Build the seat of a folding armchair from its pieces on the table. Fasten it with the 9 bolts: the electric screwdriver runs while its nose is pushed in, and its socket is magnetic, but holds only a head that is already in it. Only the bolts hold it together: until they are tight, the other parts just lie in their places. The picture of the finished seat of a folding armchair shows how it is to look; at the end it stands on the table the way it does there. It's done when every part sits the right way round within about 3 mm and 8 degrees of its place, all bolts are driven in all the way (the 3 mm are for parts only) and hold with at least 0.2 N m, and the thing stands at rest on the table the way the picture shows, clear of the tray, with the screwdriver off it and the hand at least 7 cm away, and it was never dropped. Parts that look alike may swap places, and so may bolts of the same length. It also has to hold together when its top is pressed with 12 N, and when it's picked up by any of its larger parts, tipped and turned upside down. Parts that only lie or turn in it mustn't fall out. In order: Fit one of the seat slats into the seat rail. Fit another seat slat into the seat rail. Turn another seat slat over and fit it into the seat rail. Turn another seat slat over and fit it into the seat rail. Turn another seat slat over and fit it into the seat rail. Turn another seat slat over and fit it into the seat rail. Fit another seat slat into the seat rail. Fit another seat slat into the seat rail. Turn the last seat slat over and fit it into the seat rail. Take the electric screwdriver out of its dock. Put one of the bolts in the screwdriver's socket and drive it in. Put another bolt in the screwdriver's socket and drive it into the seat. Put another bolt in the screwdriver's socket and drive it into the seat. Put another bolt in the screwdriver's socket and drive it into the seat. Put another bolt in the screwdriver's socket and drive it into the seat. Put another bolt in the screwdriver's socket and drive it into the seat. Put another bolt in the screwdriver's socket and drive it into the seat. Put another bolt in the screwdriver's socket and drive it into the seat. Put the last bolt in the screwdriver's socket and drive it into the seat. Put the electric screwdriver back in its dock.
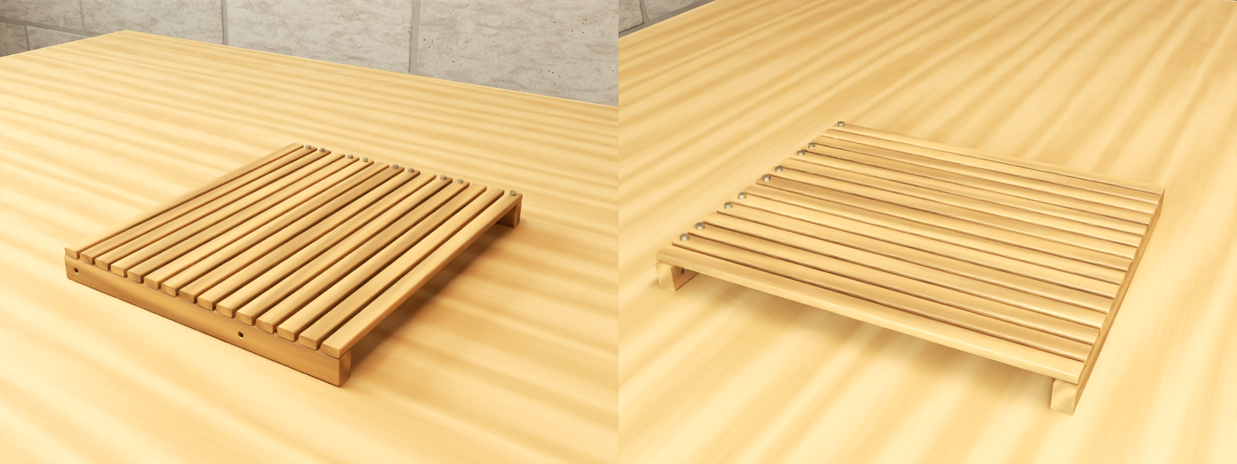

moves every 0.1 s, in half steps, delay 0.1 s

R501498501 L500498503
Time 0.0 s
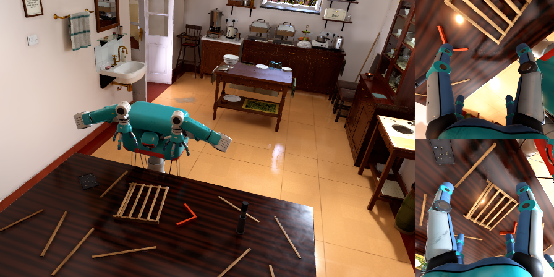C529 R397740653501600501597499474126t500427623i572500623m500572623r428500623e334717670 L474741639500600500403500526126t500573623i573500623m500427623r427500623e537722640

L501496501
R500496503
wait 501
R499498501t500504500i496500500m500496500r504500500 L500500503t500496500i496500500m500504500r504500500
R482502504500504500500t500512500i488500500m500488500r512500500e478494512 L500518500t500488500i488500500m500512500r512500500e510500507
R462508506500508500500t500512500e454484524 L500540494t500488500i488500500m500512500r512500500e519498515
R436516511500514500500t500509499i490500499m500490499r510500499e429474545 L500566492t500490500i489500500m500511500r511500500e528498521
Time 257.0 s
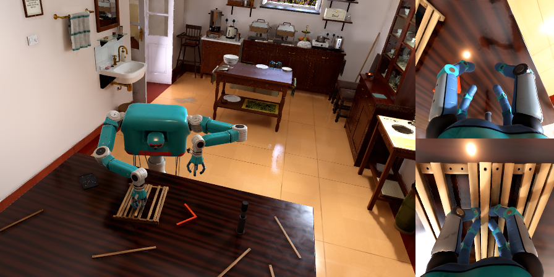C529 R425815601499600494435504576019t500484623i516500622m500516622r483500622e367762646 L504784652499600500512500599050t500532623i532500623m500468623r469500623e568729687

Ri496502498m499495498r504502498
Ri496502498m499495498r505502498
Ri496502499m499495499r505502499
Ri496502499m499495499r505502499
Ri496502498m499495498r505502498
Ri495502498m499495498r505502498
Rt500503499i495502498m499495498r505502498
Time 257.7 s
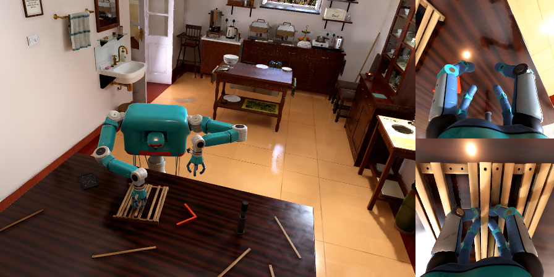C529 R425815601499600494435504576019t500484623i516500622m500516623r483500623e367762646 L504784652499600500512500599050t500532623i532500623m500468623r469500623e568729687

Ri496502499m499495498r505502498
Ri496502499m499495498r505502498
Ri496502498m499495498r505502498
Ri496502498m499495498r505502498
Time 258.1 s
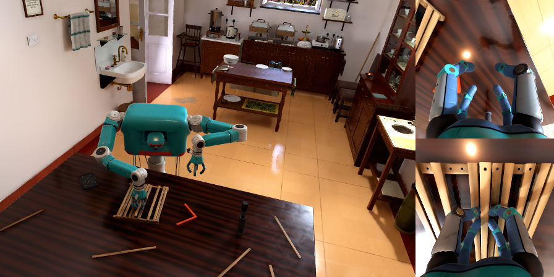C529 R425815601499600494435504576019t500484623i516500623m500516623r483500623e367762646 L504784652499600500512500599050t500532623i532500623m500468623r469500623e568729687

Ri496503498m499495498r505502498
Ri496502498m499495498r505502498
Ri496503498m499495498r505502498
Ri496503498m499495498r505502498
Ri496503498m499495498r505502498
Ri496503498m499495497r505502498
Ri496503498m499495497r505502498
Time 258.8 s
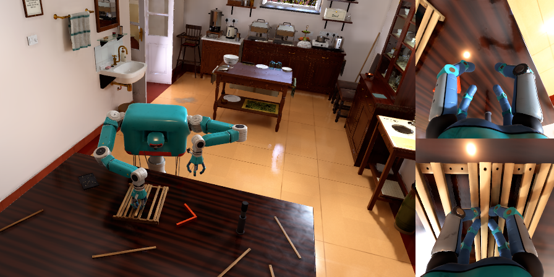C529 R425815601499600494435504576019t500484623i516500622m500516623r483500623e367762646 L504784652499600500512500599050t500532623i532500623m500468623r469500623e568729687

Ri496503498m499495498r505502498
Ri496503498m499495498r505502498
R497496500i496503499m499495498r505502498
R496496498i496503499m499495498r505502498
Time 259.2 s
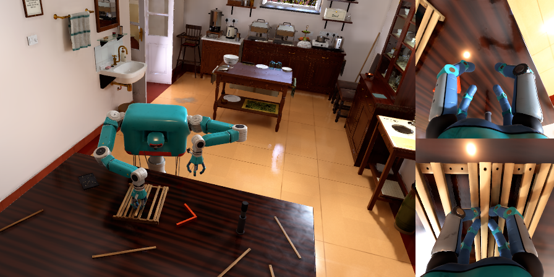C529 R425815601499600494435504576019t500484623i516500622m500516622r483500623e367762646 L504784652499600500512500599050t500532623i532500623m500468623r469500623e568729687

Ri496503498m499495498r505502498
Ri496503498m499495498r505502498
R500496503i496503498m499495498r505502498
R500498506i496503498m499495498r505502498
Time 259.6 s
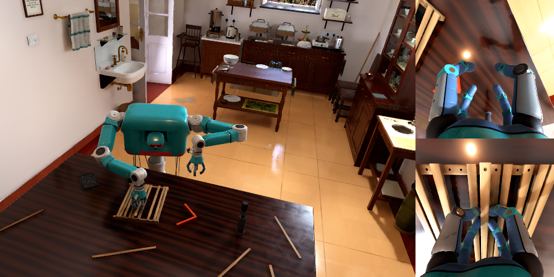C529 R425815601499600494435504576019t500484623i516500622m500516622r483500623e366762646 L504784652499600500512500599050t500532623i532500623m500468623r469500623e568729687

Ri496503498m499495498r505502498
R498498504i496503498m499495498r505502498
R497496503i496503498m499495498r505502498
R496496498t500503499i496500499r505500498
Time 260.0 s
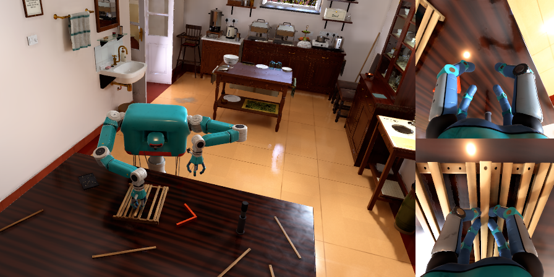C529 R425816601499600494435504576017t500485622i515500621m500514622r485500622e366762646 L504784652499600500512500599050t500532623i532500623m500468623r469500623e568729687

R500498497
R503498497
R504496499
R506496500t500503499i496500499m500496499r504500498
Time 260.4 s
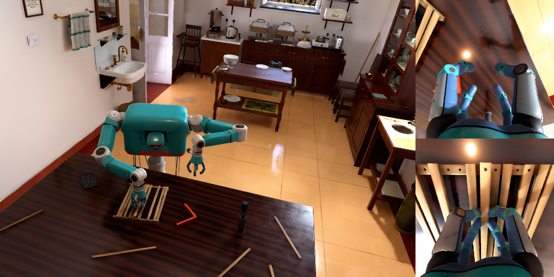C529 R425816601499600494435504576013t500486622i513500621m500513621r487500622e366762646 L504784652499600500512500599050t500532623i532500623m500468623r469500623e568729687

R506496503t500502499i497500499
hold
hold
hold
